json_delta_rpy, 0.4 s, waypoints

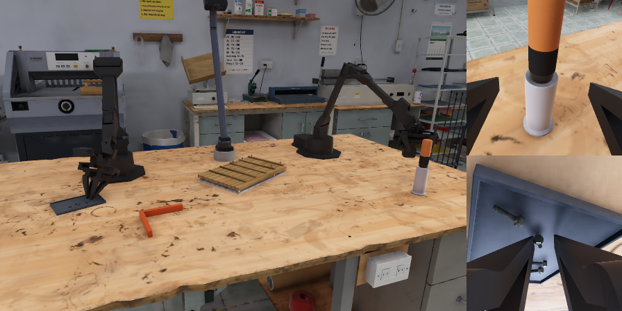R 297 -565 778, 44 -38 -81, 67 74 2, 14. L 548 558 897, 77 -54 -34, -58 -82 1, 63. Camera 1417 -471 1230, -90 33 -29, 34 94 1

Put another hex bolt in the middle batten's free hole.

{"right": {"position": {"x": -0.3, "y": -0.1, "z": -0.7}, "rotation": {"roll": 0.1, "pitch": 0.0, "yaw": -0.2}, "grip": 0.13}, "left": {"position": {"x": 0.0, "y": 0.0, "z": 0.1}, "rotation": {"roll": 0.1, "pitch": -0.1, "yaw": 0.0}}}
